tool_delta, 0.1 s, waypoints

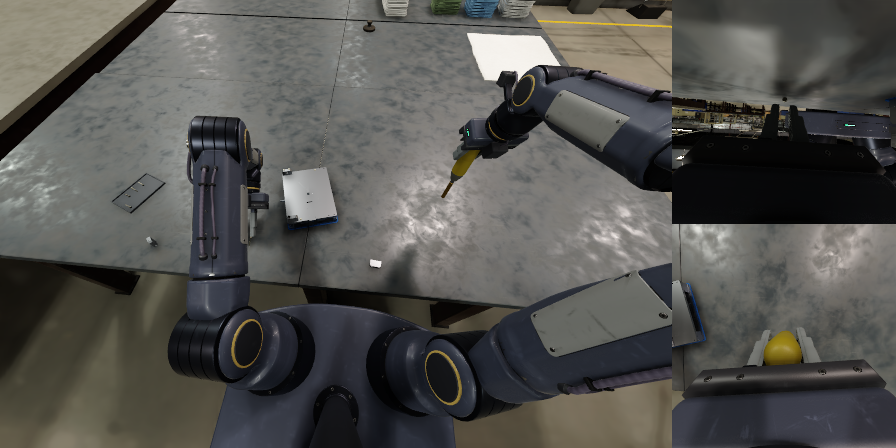R 314 428 449, -3 92 38, 100 1 5, 34. L -267 666 364, -1 53 -85, 100 0 -1, 13. Base. Camera 691, 0 86 51, 100 0 0

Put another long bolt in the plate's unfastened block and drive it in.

R501501498500500500466 L500500501500500500500 B500500500
